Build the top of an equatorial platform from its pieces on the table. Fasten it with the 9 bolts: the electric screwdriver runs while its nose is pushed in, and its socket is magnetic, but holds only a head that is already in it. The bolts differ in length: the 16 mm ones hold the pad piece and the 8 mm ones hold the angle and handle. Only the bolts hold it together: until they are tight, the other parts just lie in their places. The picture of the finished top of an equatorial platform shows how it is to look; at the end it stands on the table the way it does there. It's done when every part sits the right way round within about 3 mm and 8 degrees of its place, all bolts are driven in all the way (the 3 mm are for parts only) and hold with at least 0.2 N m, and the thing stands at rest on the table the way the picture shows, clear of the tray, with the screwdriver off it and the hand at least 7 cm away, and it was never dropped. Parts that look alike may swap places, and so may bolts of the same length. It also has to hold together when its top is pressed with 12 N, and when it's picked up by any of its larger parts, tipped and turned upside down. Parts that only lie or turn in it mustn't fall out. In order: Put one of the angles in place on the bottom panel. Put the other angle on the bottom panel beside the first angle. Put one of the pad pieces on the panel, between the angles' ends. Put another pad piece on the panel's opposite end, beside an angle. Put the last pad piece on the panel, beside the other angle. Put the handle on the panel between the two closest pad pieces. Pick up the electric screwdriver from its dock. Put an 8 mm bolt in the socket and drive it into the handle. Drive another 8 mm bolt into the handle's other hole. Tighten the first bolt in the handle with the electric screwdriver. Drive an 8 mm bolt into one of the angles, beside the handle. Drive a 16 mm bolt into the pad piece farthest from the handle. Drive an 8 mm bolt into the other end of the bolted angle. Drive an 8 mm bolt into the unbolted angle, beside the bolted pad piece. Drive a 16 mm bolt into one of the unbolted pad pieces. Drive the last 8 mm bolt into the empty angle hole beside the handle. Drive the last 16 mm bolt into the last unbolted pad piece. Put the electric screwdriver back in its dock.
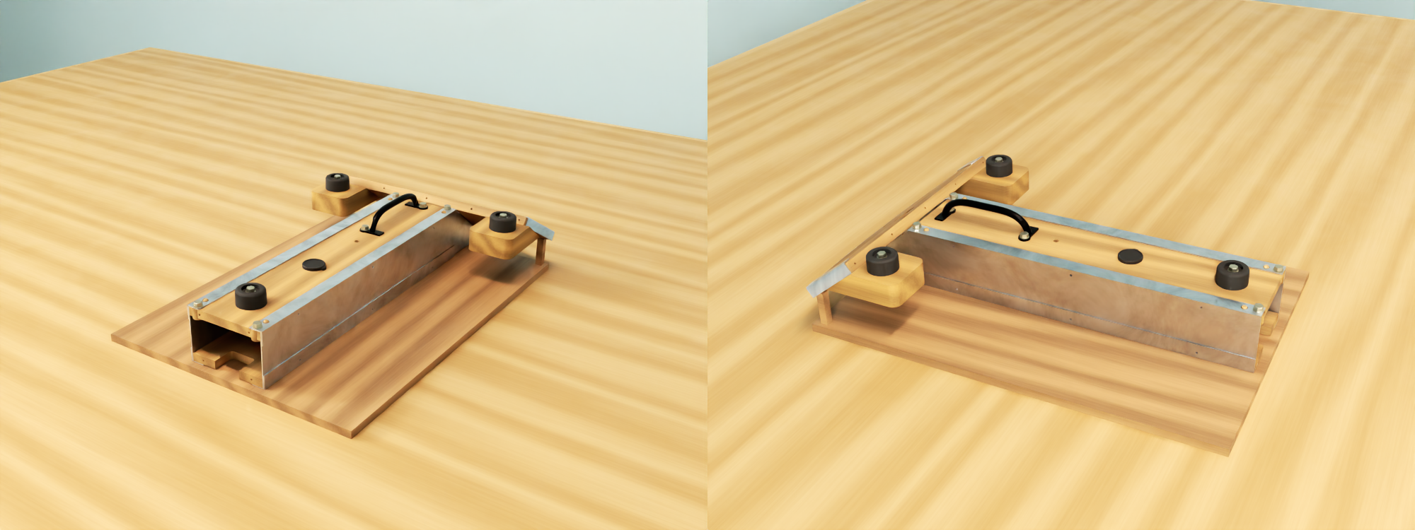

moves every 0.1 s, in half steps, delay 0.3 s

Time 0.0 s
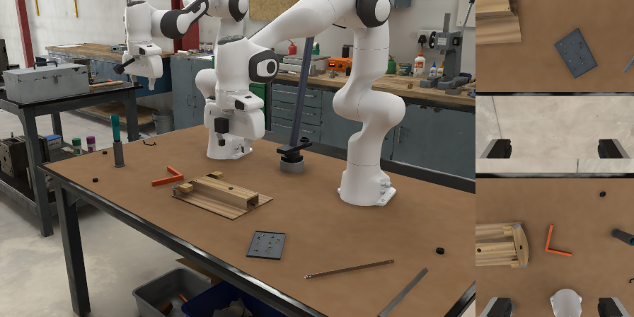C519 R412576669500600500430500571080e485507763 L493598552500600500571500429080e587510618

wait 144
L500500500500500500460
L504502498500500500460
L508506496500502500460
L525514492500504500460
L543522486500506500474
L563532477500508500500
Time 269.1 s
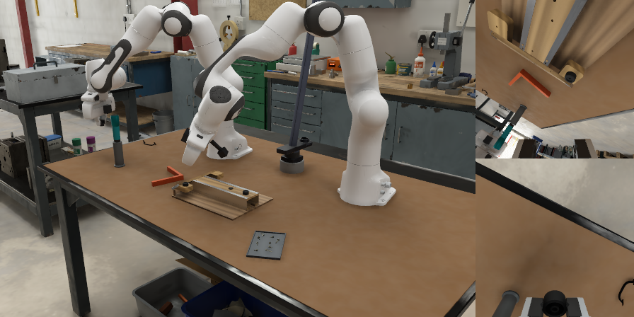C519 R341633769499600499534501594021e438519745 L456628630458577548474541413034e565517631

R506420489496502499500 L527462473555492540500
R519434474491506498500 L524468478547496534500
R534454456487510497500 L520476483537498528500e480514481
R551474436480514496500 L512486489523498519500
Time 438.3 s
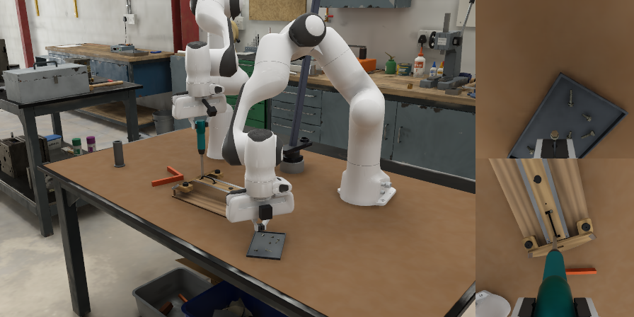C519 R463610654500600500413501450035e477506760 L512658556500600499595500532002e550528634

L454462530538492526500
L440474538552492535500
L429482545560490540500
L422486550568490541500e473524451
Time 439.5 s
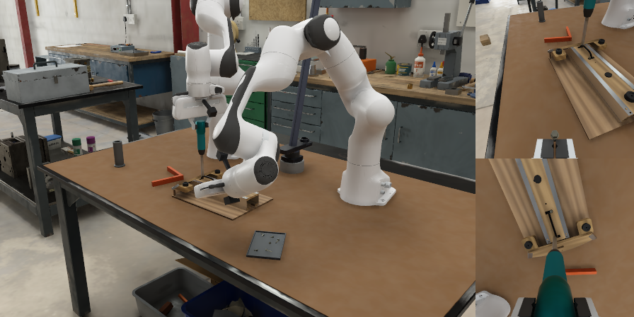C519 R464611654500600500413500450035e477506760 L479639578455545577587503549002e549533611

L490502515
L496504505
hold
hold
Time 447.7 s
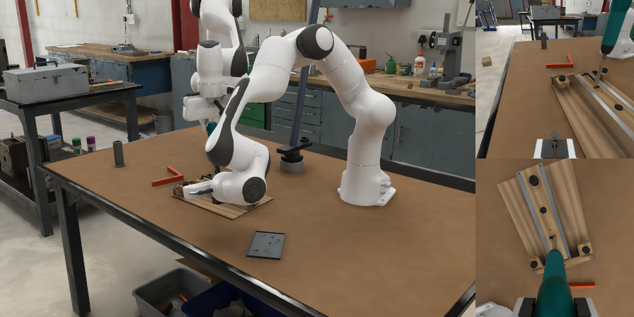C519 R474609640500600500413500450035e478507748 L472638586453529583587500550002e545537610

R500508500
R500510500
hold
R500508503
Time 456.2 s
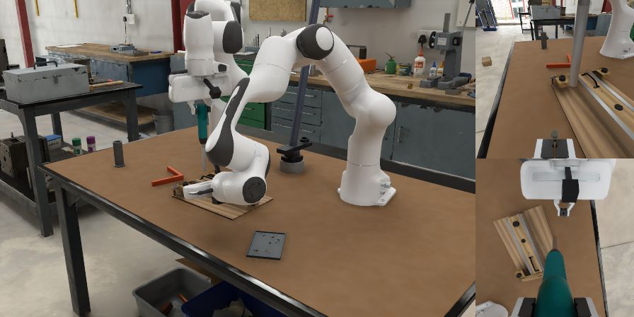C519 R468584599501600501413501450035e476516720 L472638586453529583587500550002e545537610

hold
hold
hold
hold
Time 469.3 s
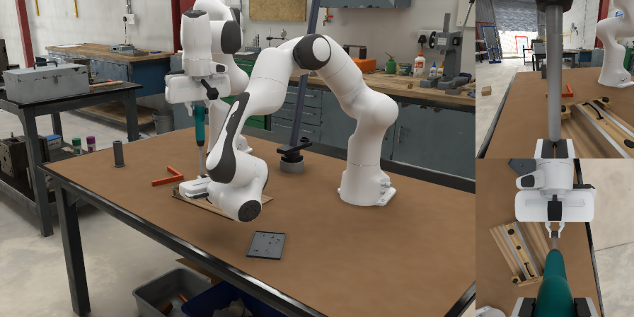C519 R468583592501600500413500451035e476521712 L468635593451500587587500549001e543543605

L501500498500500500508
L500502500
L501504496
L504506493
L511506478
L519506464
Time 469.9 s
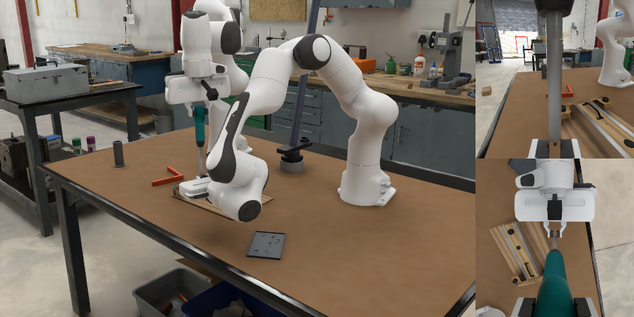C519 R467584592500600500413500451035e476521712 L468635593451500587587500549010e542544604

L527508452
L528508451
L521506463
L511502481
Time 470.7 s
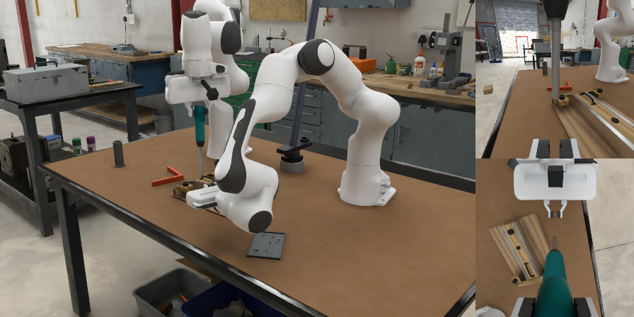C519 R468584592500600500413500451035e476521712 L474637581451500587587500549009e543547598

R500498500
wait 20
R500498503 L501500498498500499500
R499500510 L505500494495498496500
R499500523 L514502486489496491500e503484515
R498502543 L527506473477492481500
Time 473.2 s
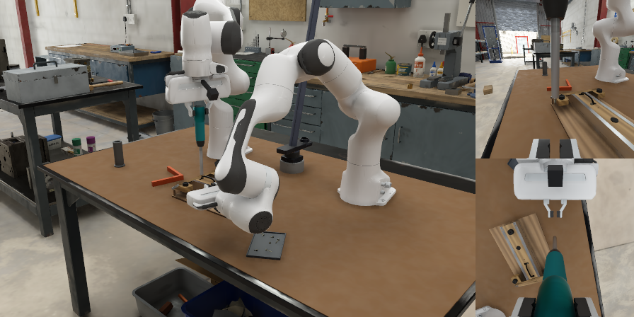C519 R468584592500600500413500451035e476521712 L474637581451500587587500549009e543547598

R498504566 L539508462466488472500
R497508586 L551508448455482463500
R495512597 L561512442449480455500
R494512601 L567510436446478452500e537438562
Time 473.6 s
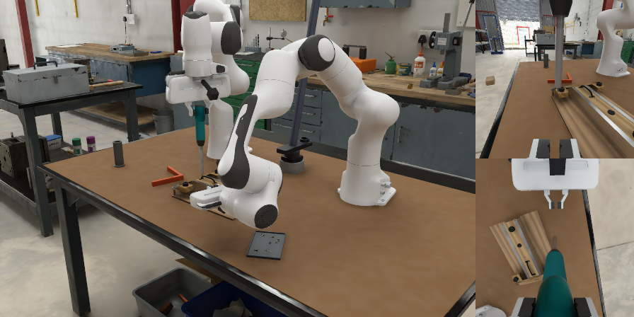C519 R467584597500600500413500451035e476518717 L477638578449511585586498552009e544543601

R494512604 L569512433446478450500
R496510606 L569512435448476447500
R498512605 L569510435449476445500
R500514604e500490594 L571510437449476445500e510484557
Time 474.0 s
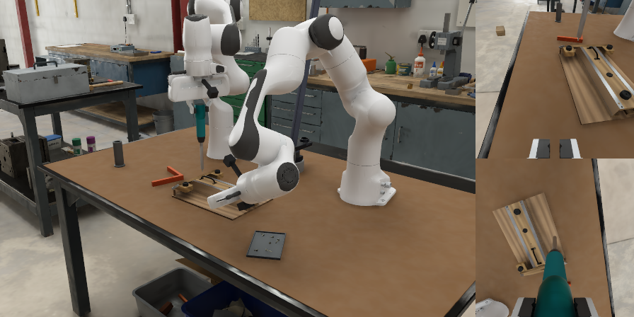C519 R466587617500600499413500451035e477510734 L490640566447553567576494565009e552530611

R497516601 L569510435451474443500
R496516596 L567514438455476447500
R495518584 L556520445462480452500
R496522561 L543528458470484464500
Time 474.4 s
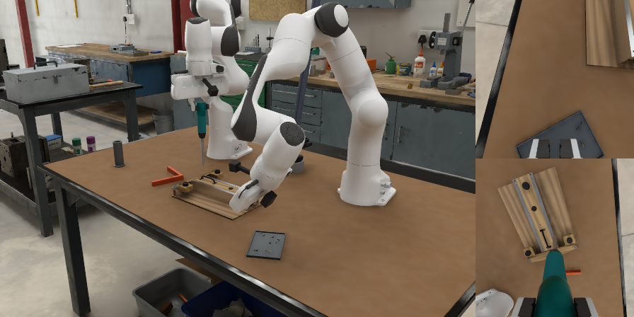C519 R466591642500600499413500451035e477506760 L507642550470591529558493581009e556523625

R496530539 L526538472481490476500
R499536520 L516550484490496487500e457544508
R499538507 L505558497495498493500
R500536500 L503558500
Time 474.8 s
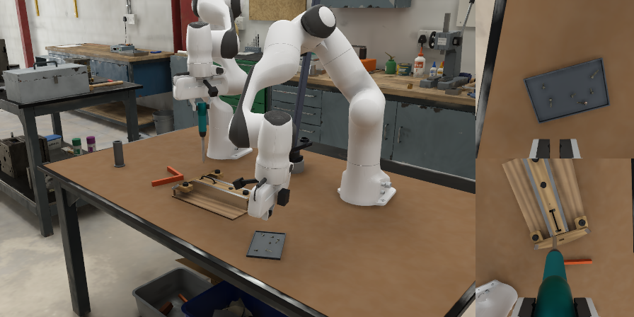C519 R465595656500600499413500451035e478507771 L516645541494600505545498589009e550529631

R500532500 L500554500
R502524501 L502546501
R502514501 L502536501
R500506500 L500522497
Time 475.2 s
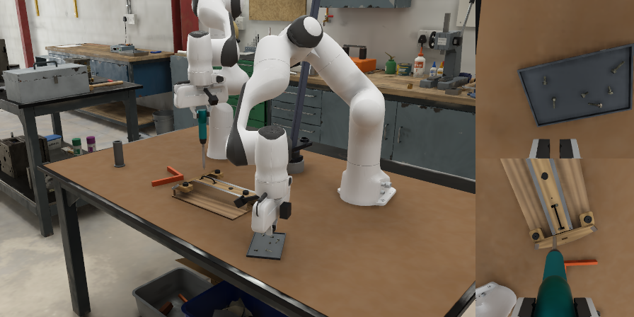C519 R465604659500600500413500451035e478507769 L518658539501600500542500591009e541539630

R500502500 L498512499
hold
hold
hold
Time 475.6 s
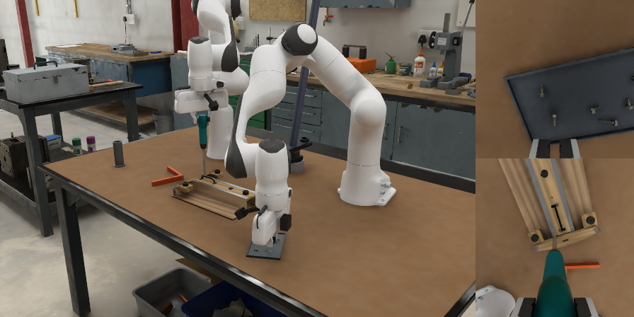C519 R465607659500600500413500451035e478507768 L519665539501600500543500591009e539541628

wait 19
L500502500
R501500498 L500506500
L500514500
R501502498 L500520500500502500500
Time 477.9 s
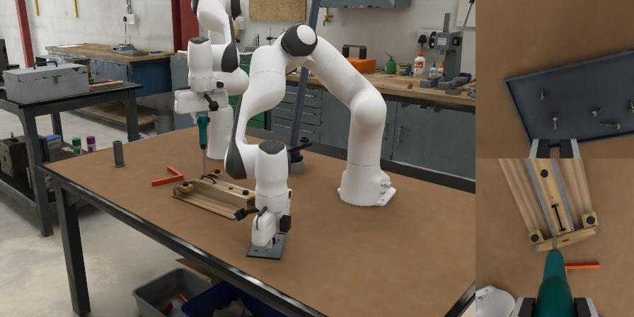C519 R465607659500600500413500451035e478507768 L519665539501600500543500591009e538542628

R500502500 L500522500
L500518500
L500512500
L499506502
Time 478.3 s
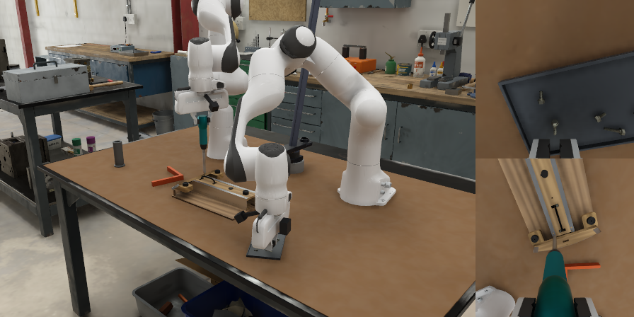C519 R465608659500600500413500451035e478507767 L519668539501600500543500590009e537544626

hold
hold
L500500500
hold
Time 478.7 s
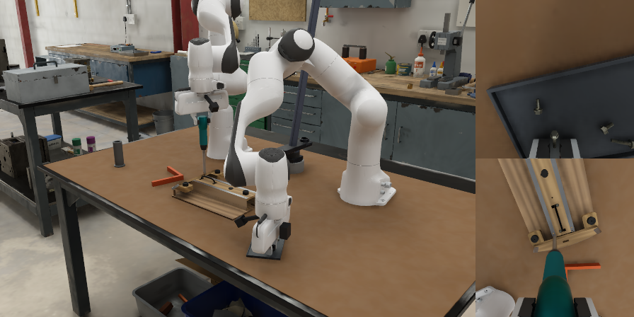C519 R465608659500600500413500451035e478507767 L518671539501600500543500590009e536545626

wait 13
R500502500
R500506500
R500506500
R500502500
hold
hold
hold
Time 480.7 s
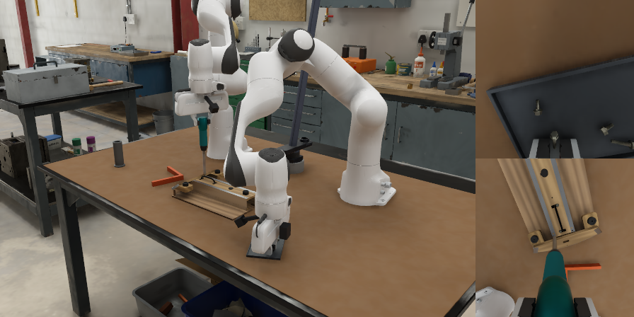C519 R465609659500600500413500451035e478507766 L518671539501600500543500590009e536545626

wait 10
L500500500500500500491
R500500500
R500496500
hold
R501496498
R501500498
R501502498
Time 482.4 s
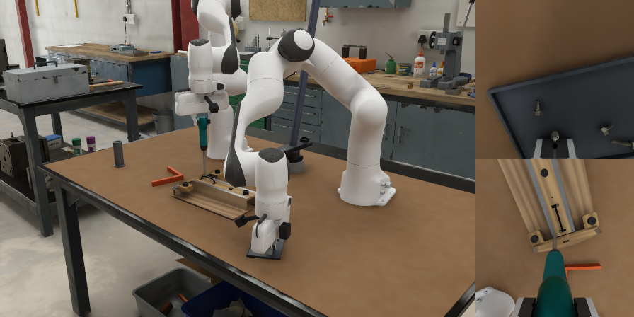C519 R465609659500600500413500451035e478507767 L518671539501600500543500590002e536545626

R498504499
hold
R500504500
hold
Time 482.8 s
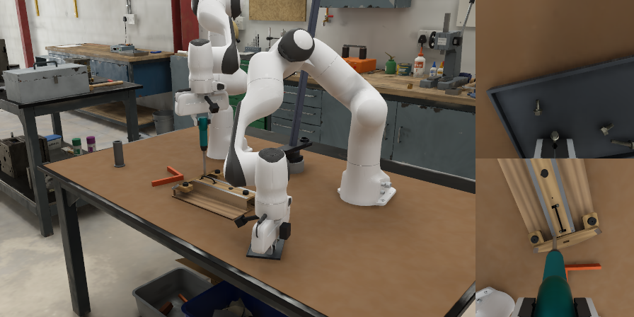C519 R465609659500600500413500451035e478507766 L518671539501600500543500590002e536545626

hold
hold
hold
hold
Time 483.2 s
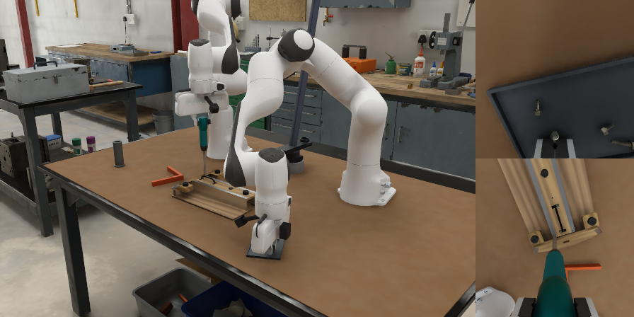C519 R465609659500600500413500451035e478507766 L518671539501600500543500590002e536545626

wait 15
R499498502 L500498500
R499496502 L500494500
R500496500 L498484499
R500496497 L498472499e508486512
R500500497 L499454502
R500502500 L502438501
R500504500 L502426501
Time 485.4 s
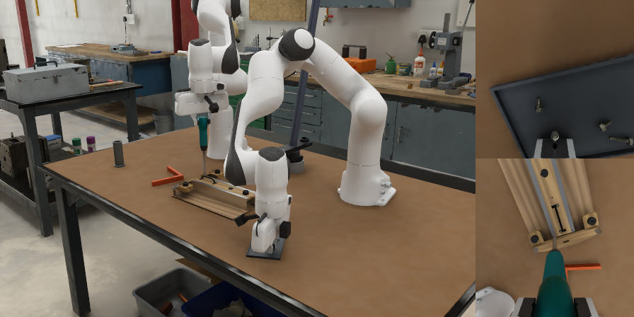C519 R465608659500600500413500451035e478507767 L518669539501600500543500590002e537544626

R500502500 L497422503502500501500
L491426508505504507500e541454513
L479436516511508515500
L460454532522514526500
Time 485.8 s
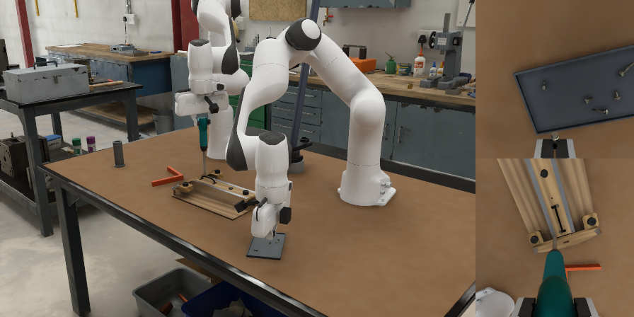C519 R465609659501600500413500451035e478507766 L518657539500600500543500590002e542536630

L443472549533520538500
L431484565540526549500e535474451
L423488574545528556500
L418490577549528557500
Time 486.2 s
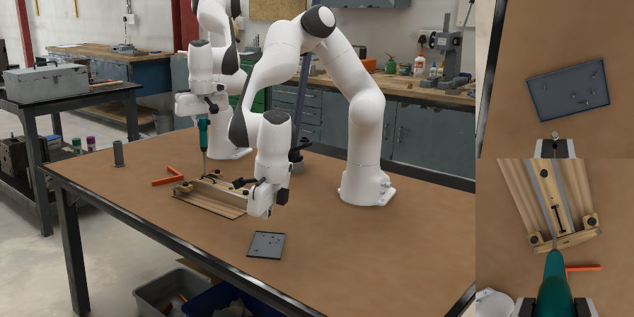C519 R465609659500600500413500451035e478507766 L512643544486598512551497586002e555524627

R500500500 L420490577552528556500
L422492575555526556500e464542447
L424492572557524553500
L430492572556524549500
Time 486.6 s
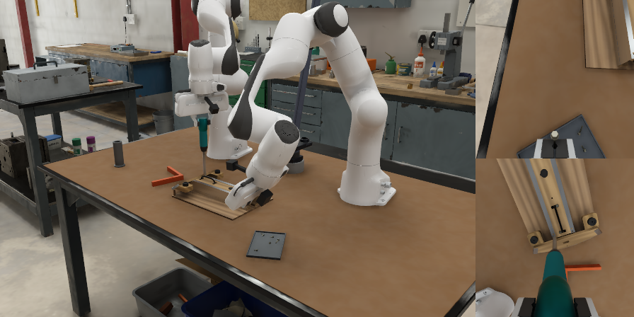C519 R465609659500600500413500451035e478507766 L498641558461582542567494574002e557523620

L437492567549520544500
L444494560540514533500
L454496553529510521500e474540484
L470498540517504511500
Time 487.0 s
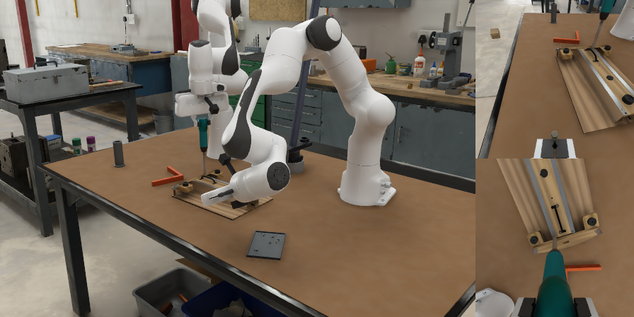C519 R465610659500600500413500451035e478507766 L482639573449542576582496557002e549533609

L481502529506502505500
L490502515
L495502509
hold
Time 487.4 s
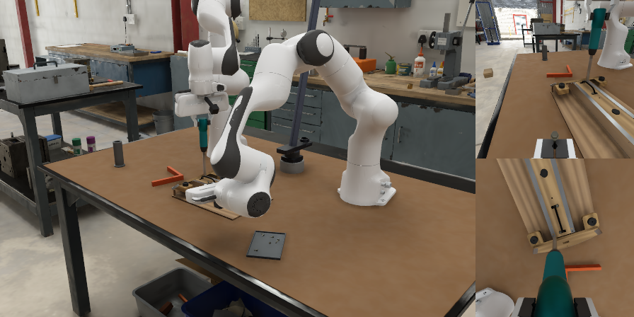C519 R465610659500600500413500451035e478507766 L472638585451515586587499550002e544541605

L500500500
hold
hold
hold
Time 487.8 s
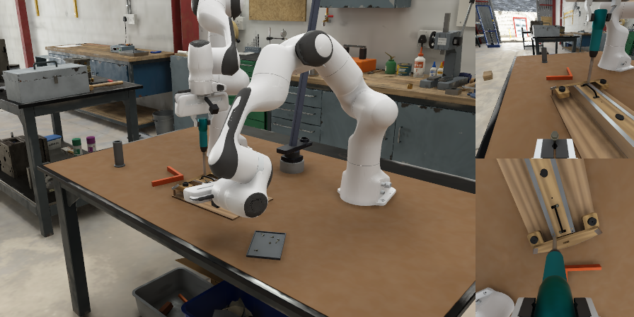C519 R465610659500600500413500451035e478507766 L471638587451515586587500549002e544541605

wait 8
R500502500
R500506500
R500510500
R499512502
R500510503
R500508503
hold
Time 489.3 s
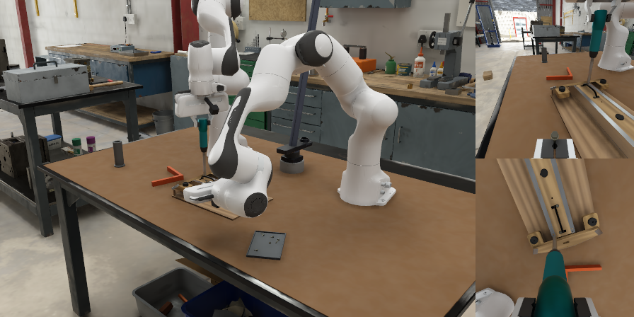C519 R465610659501600500413500451035e478507765 L471638587451515586587500549002e544541605

R499510502
hold
hold
hold
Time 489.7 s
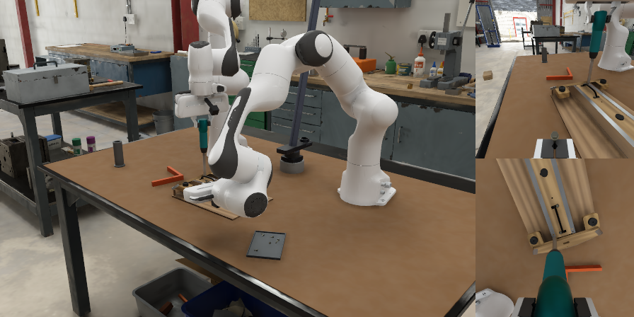C519 R465610659501600500413500451035e478507765 L471638587451515586587500549002e544541605

hold
R502510501
hold
hold
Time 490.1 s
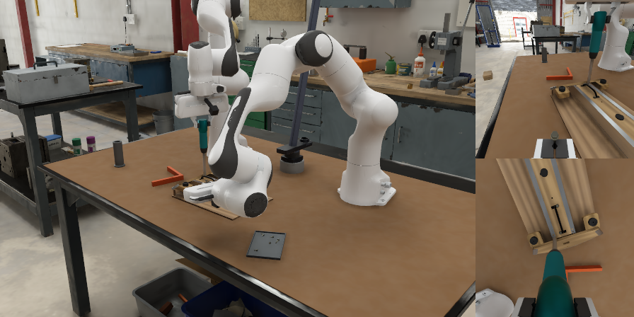C519 R465611659501600500413501451035e478507765 L471638587451515586587500549002e544541605

hold
R500510503
hold
hold
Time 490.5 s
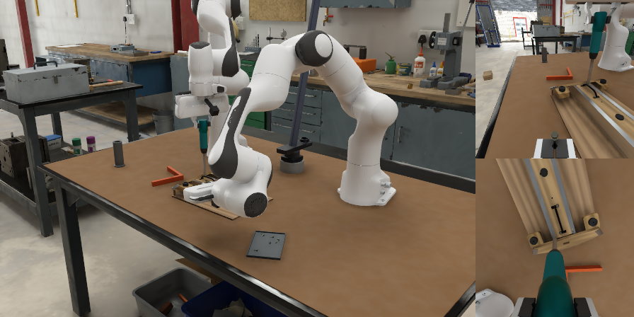C519 R465611659500600500413500451035e478507765 L471638587451515586587500549002e544541605

hold
hold
hold
hold
